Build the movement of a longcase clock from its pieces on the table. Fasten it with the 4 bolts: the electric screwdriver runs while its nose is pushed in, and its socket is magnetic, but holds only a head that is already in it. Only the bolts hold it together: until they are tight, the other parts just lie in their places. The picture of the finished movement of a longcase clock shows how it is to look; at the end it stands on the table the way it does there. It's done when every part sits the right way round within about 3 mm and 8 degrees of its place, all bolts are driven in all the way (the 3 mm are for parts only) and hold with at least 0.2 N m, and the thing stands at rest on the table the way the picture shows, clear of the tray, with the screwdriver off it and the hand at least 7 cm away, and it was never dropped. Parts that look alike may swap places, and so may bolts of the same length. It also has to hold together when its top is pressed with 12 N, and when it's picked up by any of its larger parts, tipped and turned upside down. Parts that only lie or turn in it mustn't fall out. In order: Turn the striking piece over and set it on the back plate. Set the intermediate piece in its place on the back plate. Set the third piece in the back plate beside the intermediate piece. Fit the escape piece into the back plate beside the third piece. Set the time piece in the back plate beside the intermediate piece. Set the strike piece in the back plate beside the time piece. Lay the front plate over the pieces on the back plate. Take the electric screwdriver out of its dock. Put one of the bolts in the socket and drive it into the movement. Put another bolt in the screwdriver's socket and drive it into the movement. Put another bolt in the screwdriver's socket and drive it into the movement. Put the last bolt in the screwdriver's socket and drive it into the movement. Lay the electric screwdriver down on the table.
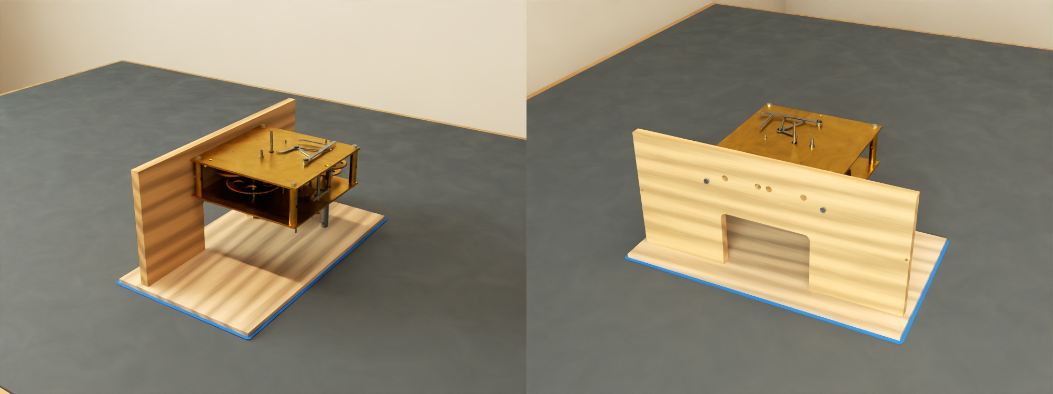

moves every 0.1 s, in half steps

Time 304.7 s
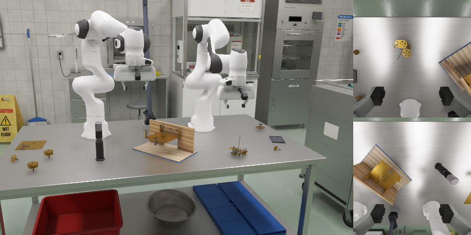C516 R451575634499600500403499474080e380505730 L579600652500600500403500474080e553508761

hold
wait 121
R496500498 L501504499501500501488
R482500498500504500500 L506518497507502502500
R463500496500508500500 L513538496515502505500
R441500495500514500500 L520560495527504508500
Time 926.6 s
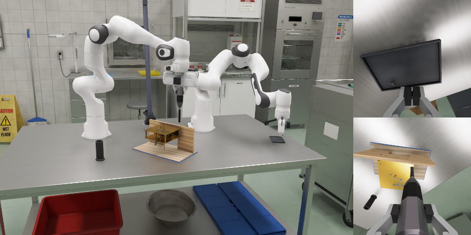C516 R507587674499600499589501454032e399510720 L668663730501600500530500596002e613546811

L500492500
hold
hold
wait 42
L497500500
R510494507497502494500 L487498495503490503500
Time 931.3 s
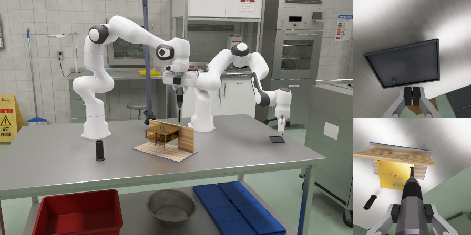C516 R507587674499600499589500454032e399510720 L667662730500600500529500596002e612546811

R522490515496502490500 L473494489505478506500e499490490
R540484531492502483500 L453488479510464507500
R554480540488502476500 L436486472512452510500
R568474552485502470500 L425482466512444510500e491470470
R573470555486504467500 L422482469512442513500
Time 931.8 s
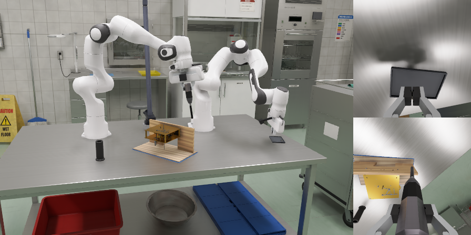C516 R520583683518598490586479453032e398510723 L653659724491599507489492599002e611540806

R576470558486504464500 L420480468515442513500
R574470556486502464500 L422480466517442512500
R565482546487502471500 L422480466518442511500
R553496530491502478500 L422480469521442511500e490478469
R536518510 L422478466522442509500
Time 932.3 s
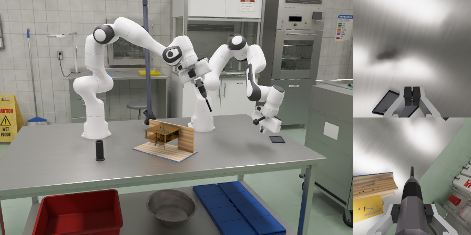C516 R536579694540589479577455454032e401510724 L634654717478597513445476580002e607532797

R527534497 L422478466522444509500
R519536491 L422476466522444509500
R513528493 L422476466524444508500
R507512499 L422476466527444505500e486482467
R501504499499500499500 L422476466530446505500
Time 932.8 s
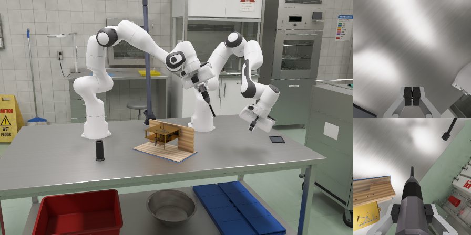C516 R540586693541589479576454454032e406513719 L614648708464591519416460536002e603526788

L425474466531448504500
L423472465534448504500
L423470465534450504500
R500498500 L426472465535450503500
L426472465537450501500e486492464
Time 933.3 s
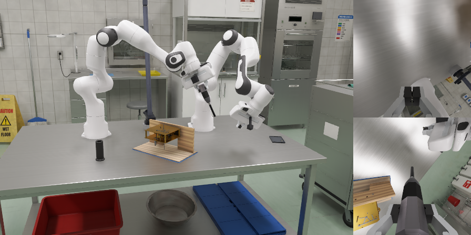C516 R540586693542588479576453455032e406513719 L592641699450583526414457474002e598522777

L426472465538452500500
L426470465540452501500
L425470463541454500500
L428470464541454500500
L428468464542456499500e490500469
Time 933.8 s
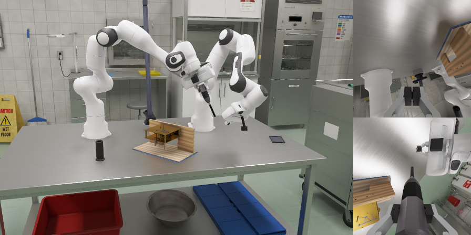C516 R540586693542588479576453455032e406513719 L573633690439573531435476428002e592520767

L433468467542458499500
L436470470538462500500
L451478477530472500500
L467486485520482501500
L485494492510490502500
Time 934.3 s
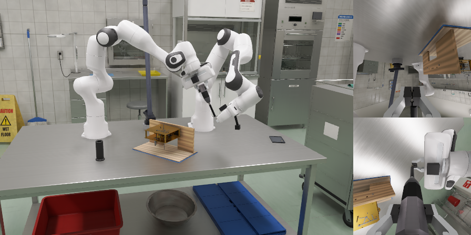C516 R540586693542588479576453455032e406513719 L560627684431565533457500410002e590519761

L496498496
hold
hold
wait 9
R501500499
R503502497
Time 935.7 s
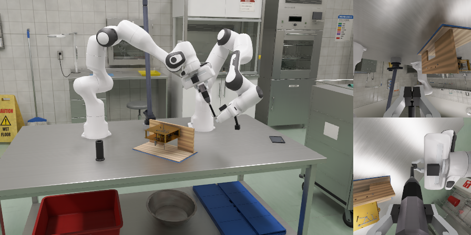C516 R540586693542588479576453455032e406513719 L560627683431564532458500409002e590519761

R504504496
R506504497 L500498500
R504504499
hold
hold
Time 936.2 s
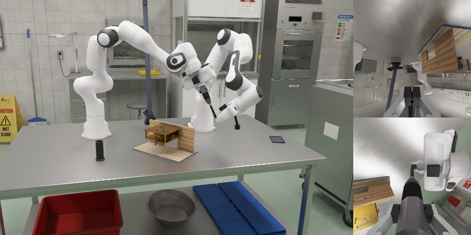C516 R541587692542588479576453455032e408514718 L560627683431565532458500409002e590519761

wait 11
R500500500
R501502499
hold
R501502499
hold
R500502500
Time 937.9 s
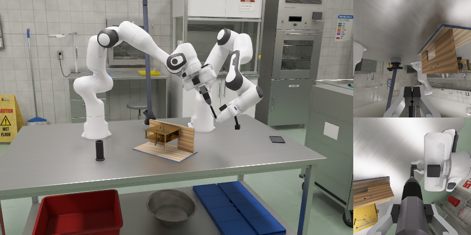C516 R542588692542588479576453455032e408514718 L560627683431565532458500409002e590519761

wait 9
R501504499
R506508497
R506510497
R504510499
R501510499
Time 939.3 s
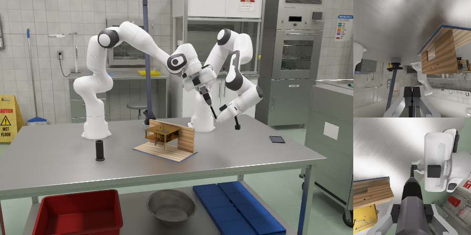C516 R542589692541589479576454455032e409515717 L560627683431565532458500409002e590519761

R503506497
hold
R503504500
R501502501
R499498501
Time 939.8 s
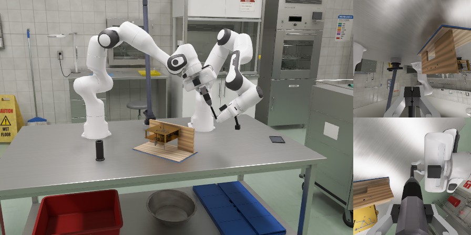C516 R542589692542588479576453455032e409515717 L560627683431565532458500409001e590519761

R496496501
R497498500
hold
hold
hold
L500500500500500500515
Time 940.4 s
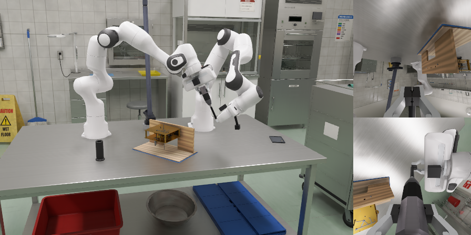C516 R542589692542588479576453455032e408515718 L560627683431565532458500409001e590519761

L500500500500500500508
hold
hold
hold
hold
L501500499
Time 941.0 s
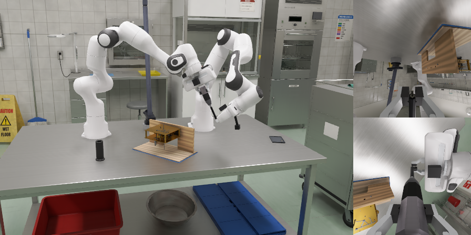C516 R542589692542588479576453455032e408515718 L560627683431565532458500409008e590519761

L510498496
L519494491
L534486484
L543480479
L545482480
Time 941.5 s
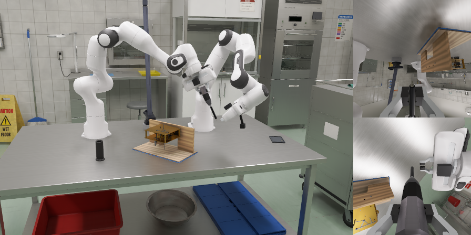C516 R542589692542588479576453455032e408515718 L568624680431565532458500409008e591521761

L533488486
L517494492
hold
hold
L500500500
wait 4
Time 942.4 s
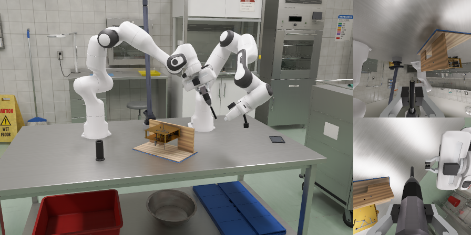C516 R542589692542588479576453455032e408515718 L571623678431565532458500409008e593522760

hold
hold
hold
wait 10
R496498496 L504502502
R485498487503500503500 L515510508499500496500e503500509
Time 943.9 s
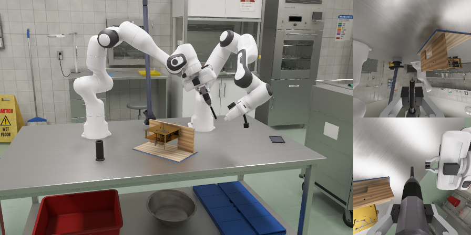C516 R542589692542588479576453455032e408515718 L571623678431565532458500409008e593522760

R468496472504500507500 L533518518497498491500
R451494456505498511500 L553528527496496484500
R435496443505498514500 L571536535495496480500
R426498435506498519500 L581540540494496479500
R422496434508498520500 L586542543492496477500e495490521
